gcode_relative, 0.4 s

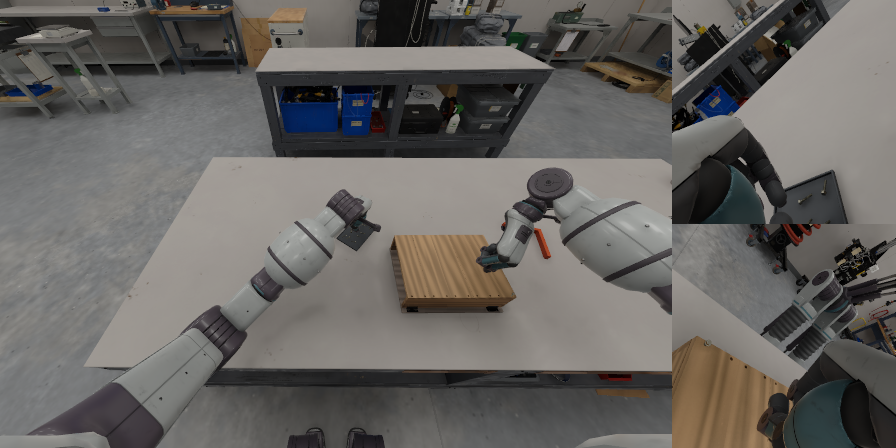R 517 -412 132, 15 38 -91, -91 41 1, 0, tips 47 77 128, 30 53 81, 7 50 80. L 726 -88 56, 12 1 -99, -91 39 -11, 0, tips 24 -44 133, 27 -73 135, 9 -55 92. Base. Head 0 50. Camera 177 0 708, 64 0 -77, 0 -100 0

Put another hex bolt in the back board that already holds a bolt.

T2 G91 G1 X35.0 Y2.1 Z-6.7 A-1.3 B3.6 C3.5 S0.0
